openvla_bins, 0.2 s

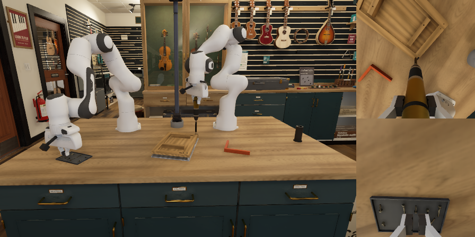R -555 168 987, 1 96 26, -94 -8 33, 7. L 109 -103 1206, 1 97 26, -42 -23 88, 31. Camera 463, -1 -97 -26

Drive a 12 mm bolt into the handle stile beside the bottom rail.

128 128 128 128 128 128 28 129 131 129 128 128 128 0
